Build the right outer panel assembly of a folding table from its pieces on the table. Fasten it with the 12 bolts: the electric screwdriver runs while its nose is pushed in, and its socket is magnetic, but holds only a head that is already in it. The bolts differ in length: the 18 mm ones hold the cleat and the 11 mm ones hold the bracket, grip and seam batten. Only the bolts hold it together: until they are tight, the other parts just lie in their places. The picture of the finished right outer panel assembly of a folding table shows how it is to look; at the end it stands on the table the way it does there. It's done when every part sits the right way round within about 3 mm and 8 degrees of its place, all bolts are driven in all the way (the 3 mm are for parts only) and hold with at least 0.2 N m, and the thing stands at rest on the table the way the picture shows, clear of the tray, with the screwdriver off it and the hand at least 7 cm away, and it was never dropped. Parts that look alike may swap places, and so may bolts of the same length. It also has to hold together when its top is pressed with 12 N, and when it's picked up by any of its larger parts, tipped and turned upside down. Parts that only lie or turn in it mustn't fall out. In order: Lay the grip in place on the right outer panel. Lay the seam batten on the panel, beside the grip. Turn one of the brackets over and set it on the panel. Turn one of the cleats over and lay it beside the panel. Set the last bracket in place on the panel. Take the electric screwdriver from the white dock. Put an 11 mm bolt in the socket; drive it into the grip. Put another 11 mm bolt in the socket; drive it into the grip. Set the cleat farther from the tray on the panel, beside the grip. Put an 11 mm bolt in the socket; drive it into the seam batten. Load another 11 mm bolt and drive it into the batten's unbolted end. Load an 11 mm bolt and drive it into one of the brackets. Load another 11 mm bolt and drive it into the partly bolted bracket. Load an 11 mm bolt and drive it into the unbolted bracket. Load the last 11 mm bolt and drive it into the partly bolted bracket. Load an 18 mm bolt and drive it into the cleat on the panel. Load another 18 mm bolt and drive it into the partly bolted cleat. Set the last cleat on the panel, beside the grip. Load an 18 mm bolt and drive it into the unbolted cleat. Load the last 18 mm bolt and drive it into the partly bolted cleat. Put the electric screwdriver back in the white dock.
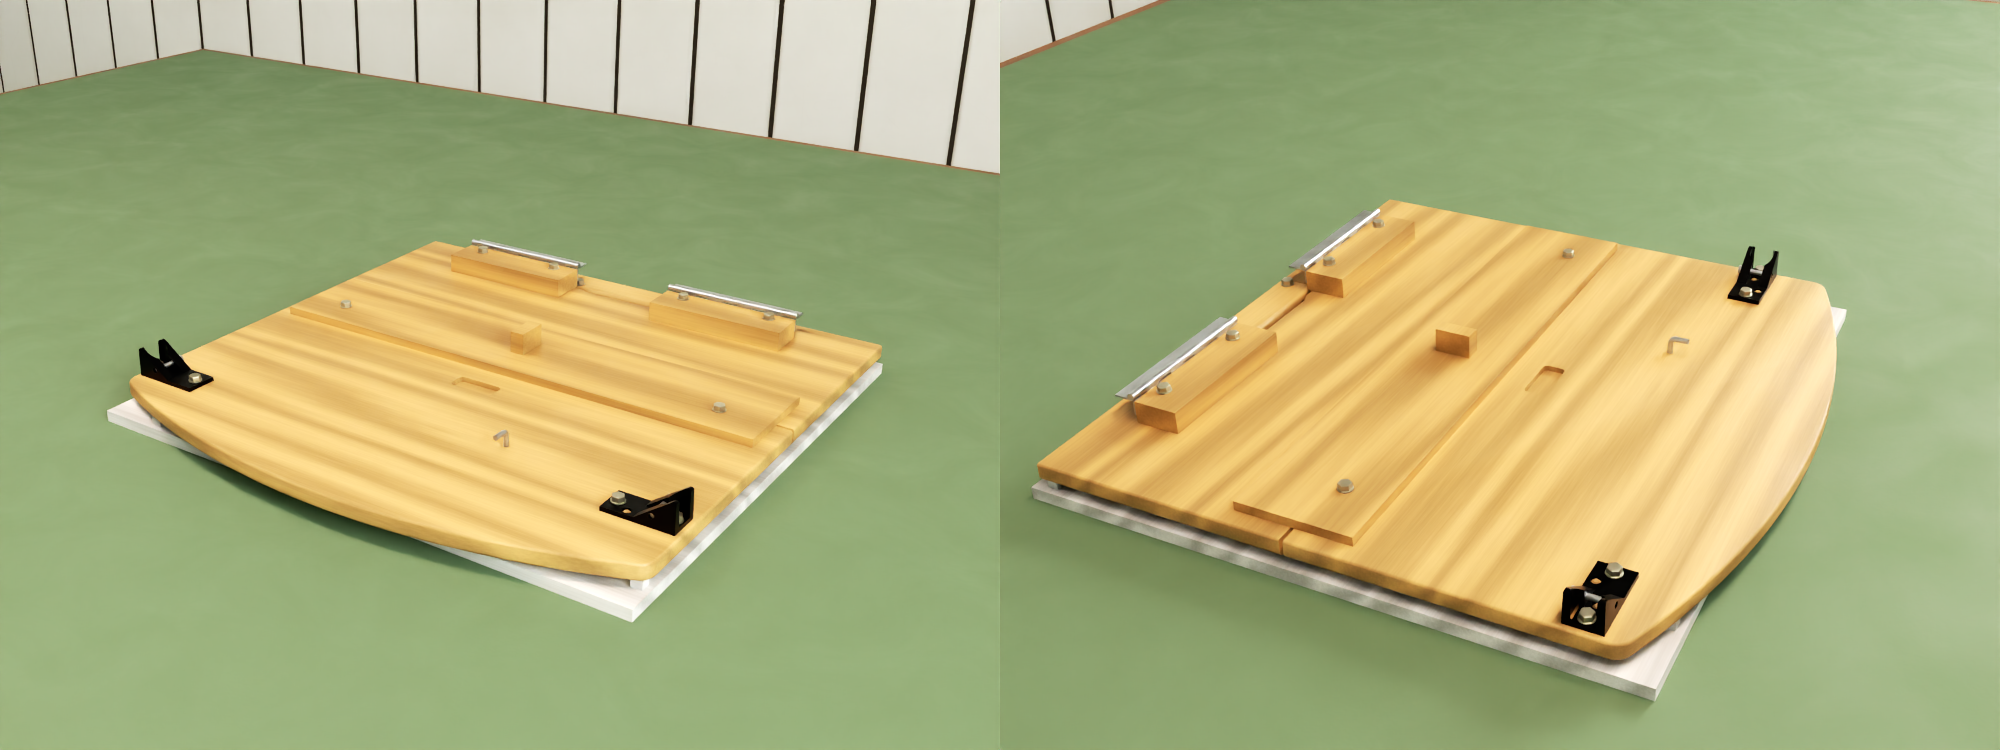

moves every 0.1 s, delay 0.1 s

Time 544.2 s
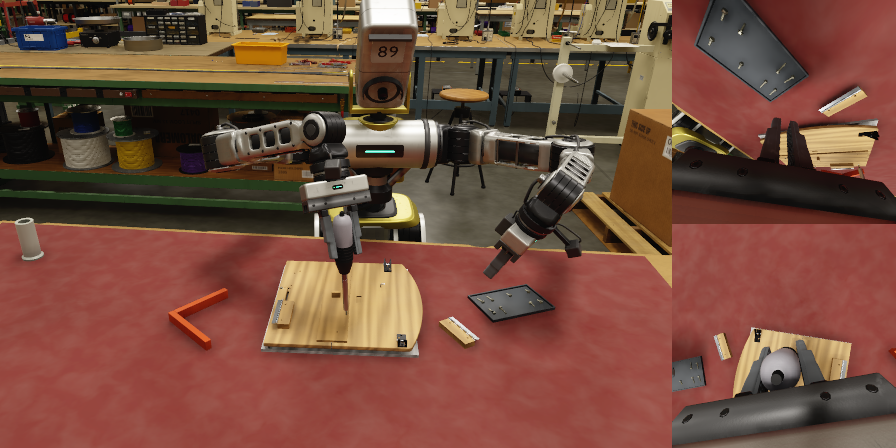C525 R503610456515590459405503470033e441583523 L578634484466591524436497423010e627590534

R497509498500501502500 L551517504479526483500e525495525
R500503500e499499501 L545519503483523484500
L535521502488518487500
R500499500 L521522502493511491500
L510521501497505496500
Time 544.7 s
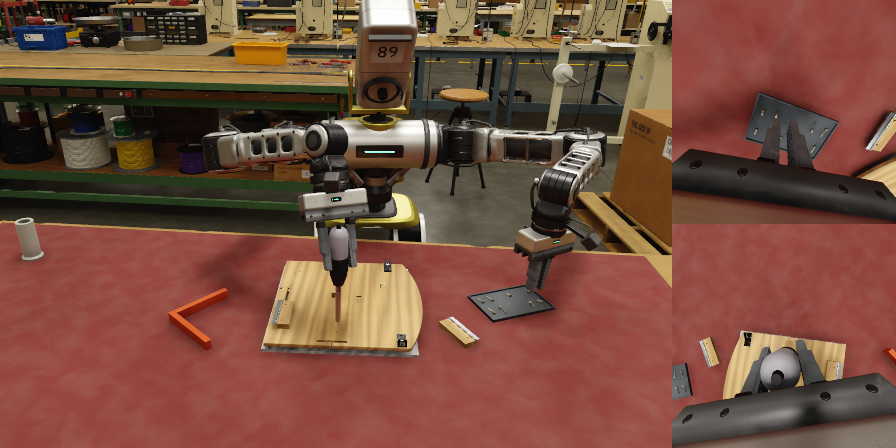C525 R502614455512590459404500472033e442583522 L601644486498600501410499456010e639589546

L503514501
L501507501
L500503500
hold
hold
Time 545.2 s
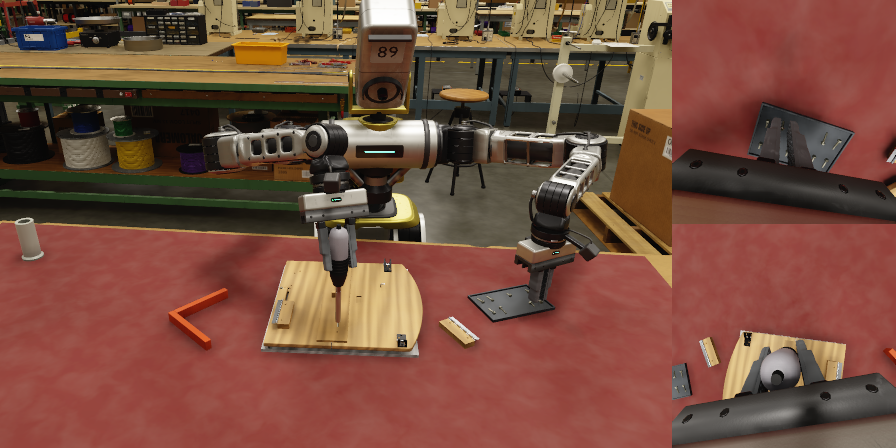C525 R502614455512590459404500472033e442584522 L602649486500600500409500458010e641592547

hold
hold
hold
hold
hold
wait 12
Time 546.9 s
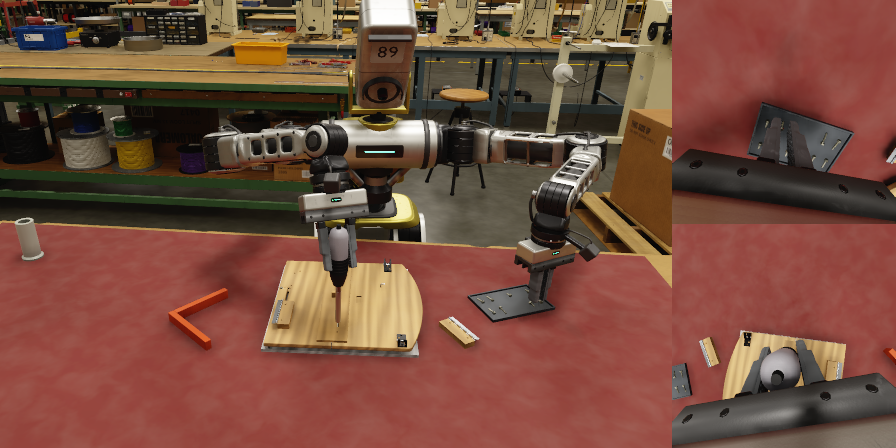C525 R502614455512590459404500472033e442584522 L602649486500600500409500458010e641592547

hold
hold
hold
hold
hold
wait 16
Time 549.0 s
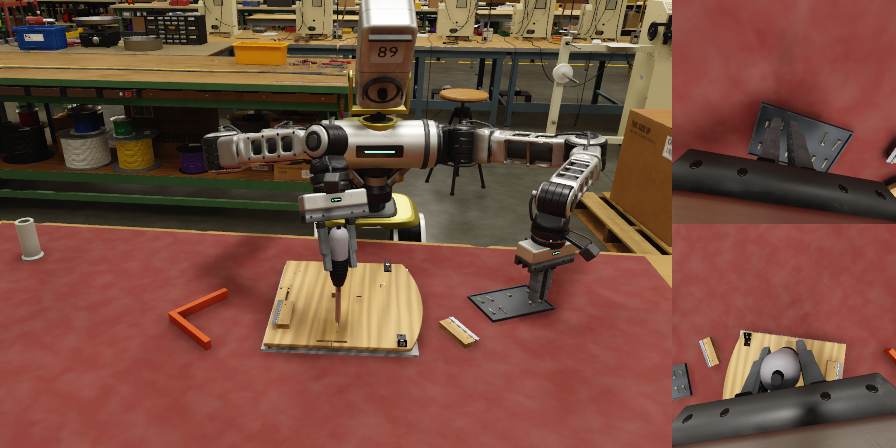C525 R502614455512590459404500472033e442584522 L602649486500600500409500458010e641592547

hold
R500502501
R499505501
R498506501
R499505501
R500504501
hold
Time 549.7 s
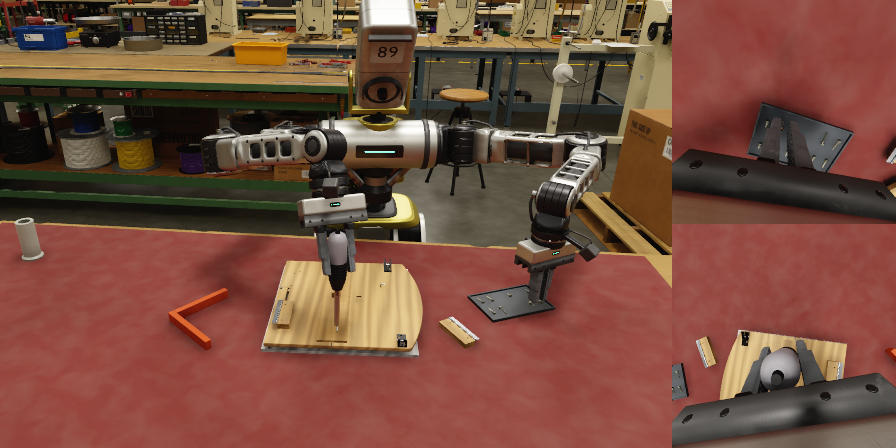C525 R501617455512590459404500472033e441585523 L602649486500600500409500458010e641592547

R500501500
R500501500
R500501500
R500501500
hold
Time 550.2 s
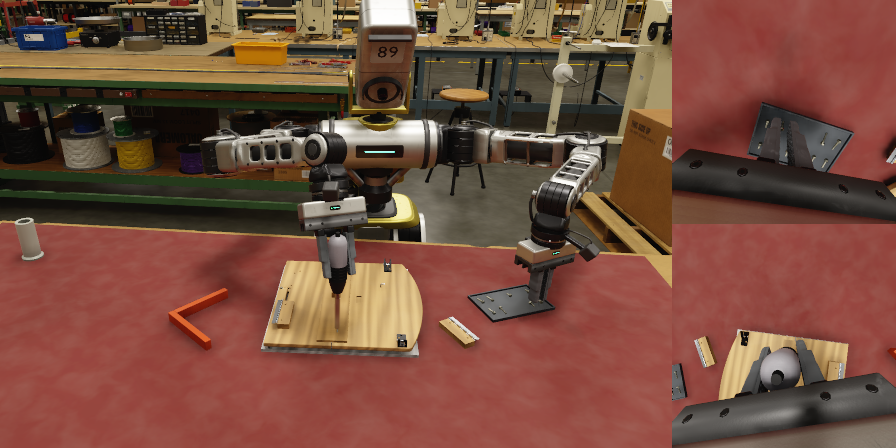C525 R501618455512590459404500472033e441585523 L602649486500600500409500458010e641592547

R500500501
R500500501
hold
hold
R500499500
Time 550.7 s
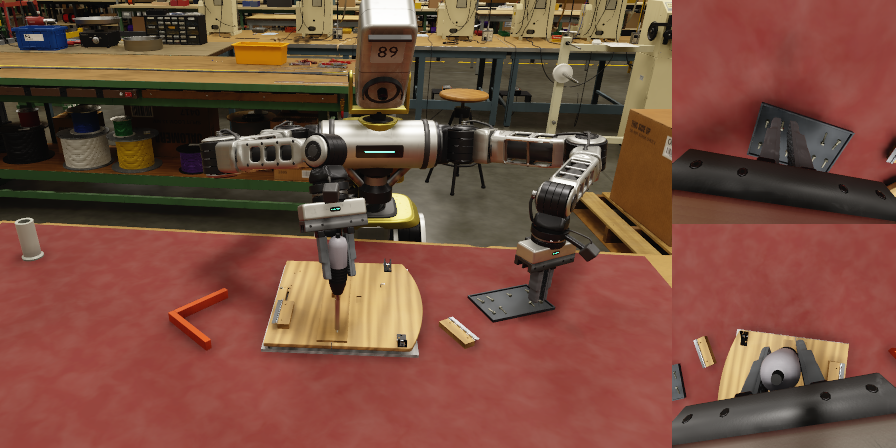C525 R501619455512590459404500472033e441586523 L602649486500600500409500458010e641592547

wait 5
R500501500
R500505500
R500507500
R500507500
R500507500
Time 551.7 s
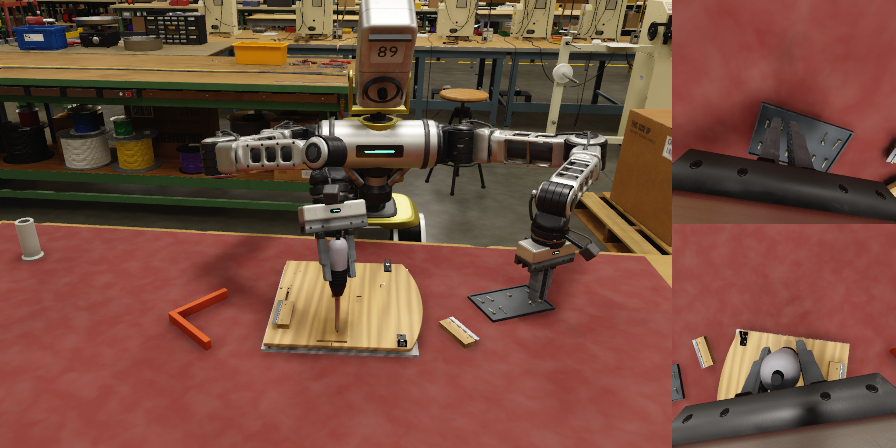C525 R501620455512590459404500472033e440586523 L602649486500600500409500458010e641592547

hold
R500507500 L500500500
hold
R500507500
hold
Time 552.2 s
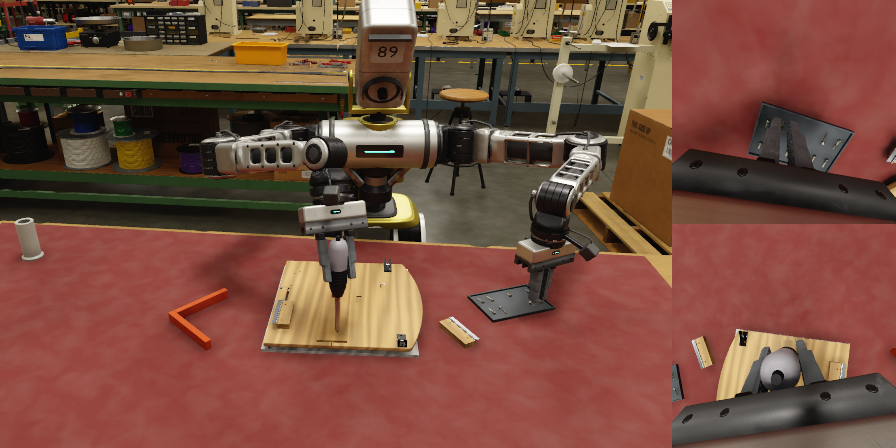C525 R501620455512590458404500472033e440586523 L602649486500600500409500458010e641592547

hold
hold
hold
hold
R500507500
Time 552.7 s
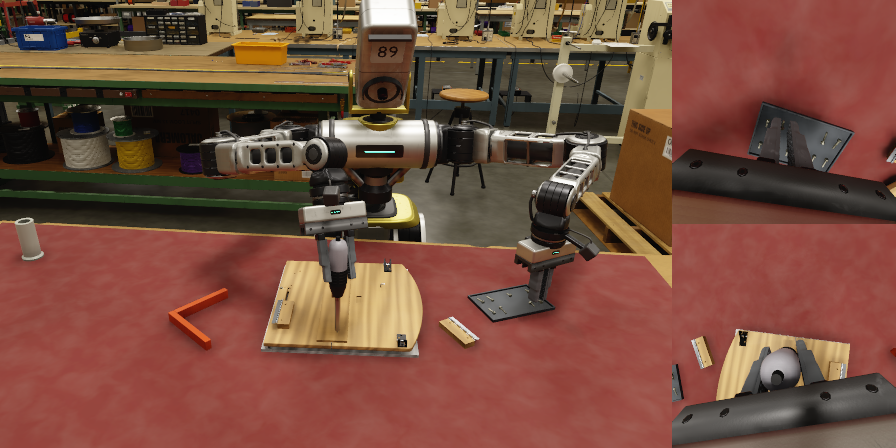C525 R501620455512590458404500472033e440586523 L602649486500600500409500458010e641592547

hold
R500507500
hold
R500508499
hold
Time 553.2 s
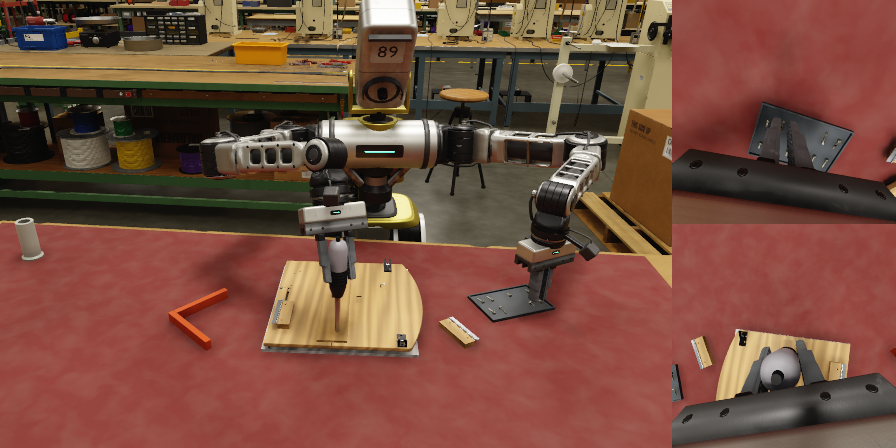C525 R501620455512590458404500472033e440587523 L602649486500600500409500458010e641592547

hold
R500507500
hold
R500508500
hold
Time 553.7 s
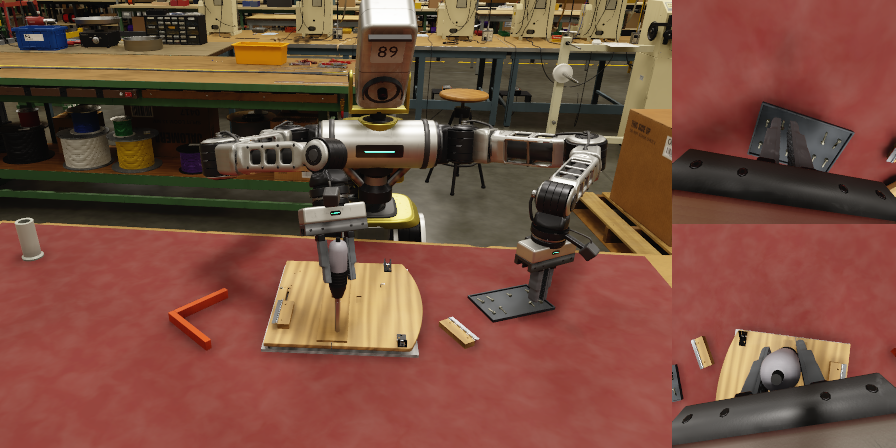C525 R501621455512590458404500472033e440587523 L602649486500600500409500458010e641592547

hold
hold
hold
hold
R500508500
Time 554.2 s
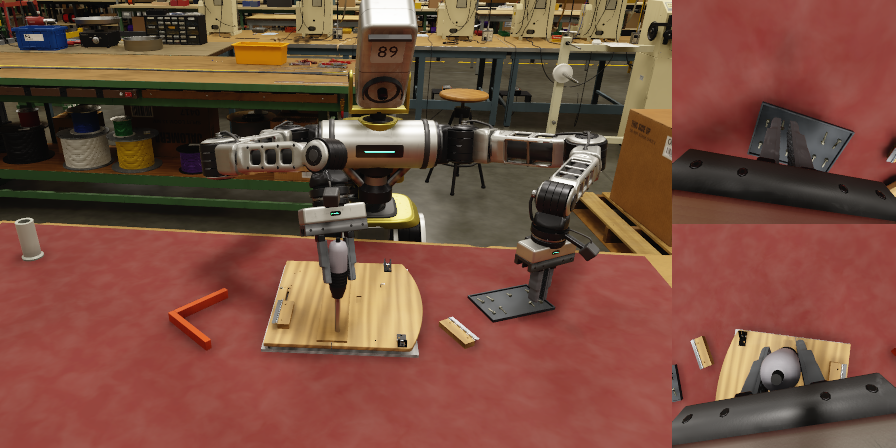C525 R501621455512590458404500472033e440587523 L602649486500600500409500458010e641592547

hold
hold
R500508499
hold
hold
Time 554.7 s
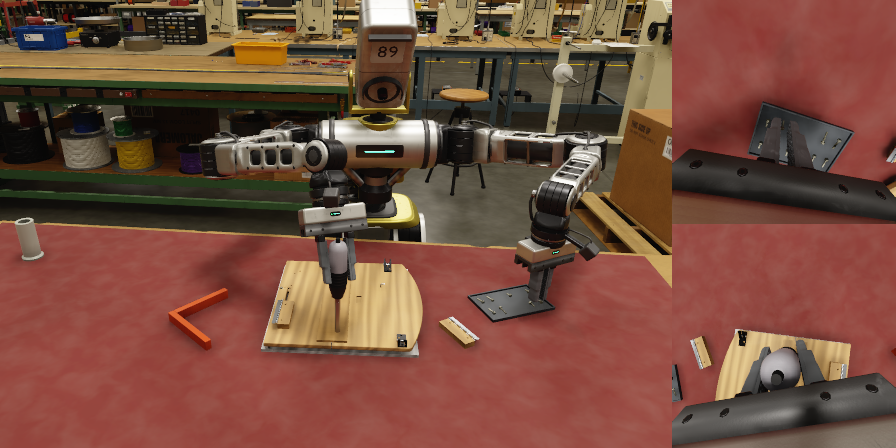C525 R501621455512590458404500472033e440587523 L602649486500600500409500458010e641592547

R500508500
L500501500
L500502500
L500506499
L500510499
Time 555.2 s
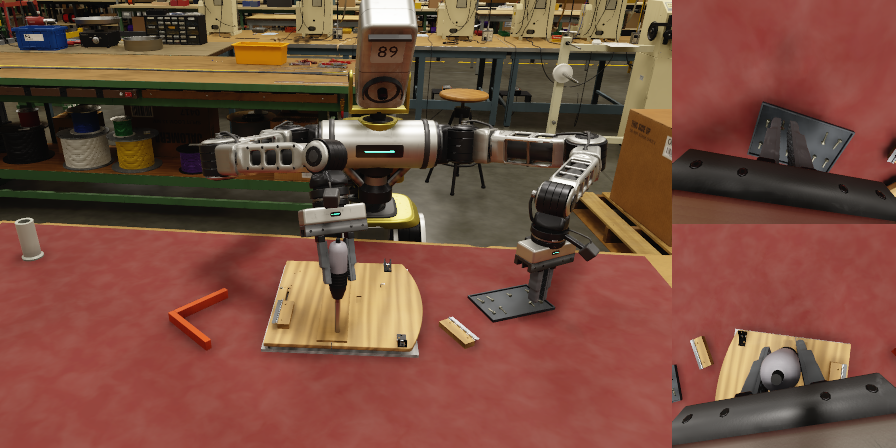C525 R501621455512590458404500472033e440587523 L602650486500600500409500458010e641592547

R500508500 L500511500
L500510500
L501507500500501500500
L500504499
L500502499
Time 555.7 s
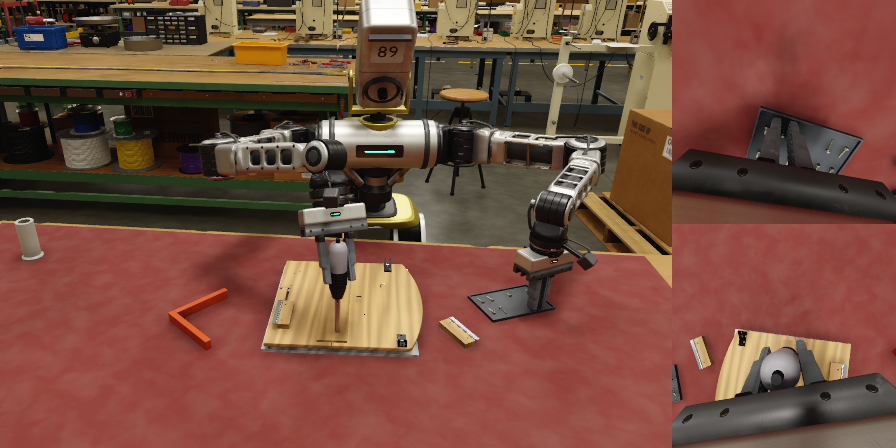C525 R501621455512590458404500472033e440587523 L602654487500600500409500459010e641593547

hold
L500501500500500500497
hold
hold
L500501500501500500497
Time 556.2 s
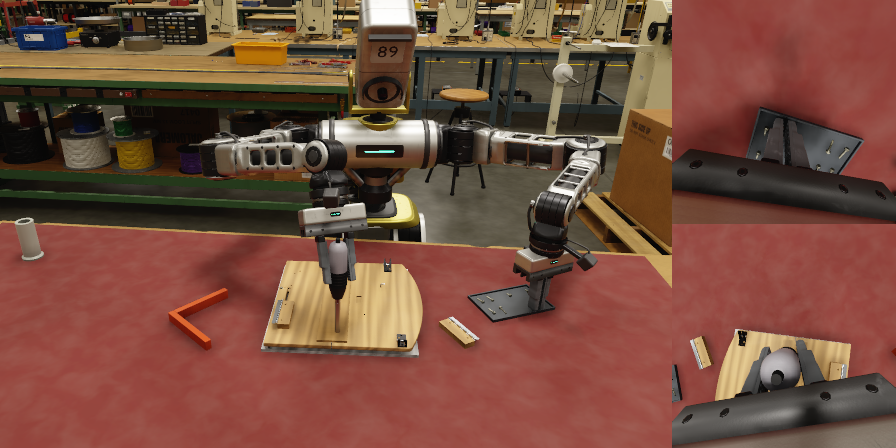C525 R501621455512590458404500472033e440587523 L602655486500600499409500459005e641594547

R500509499
hold
hold
hold
L500501499500500500509
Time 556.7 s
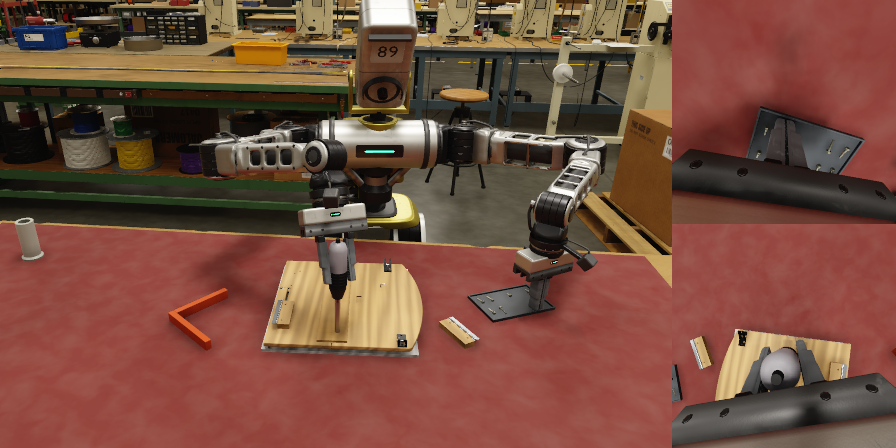C525 R501621455512590458404500472033e440587523 L602655487500600500409500459001e641594547

hold
hold
hold
hold
hold
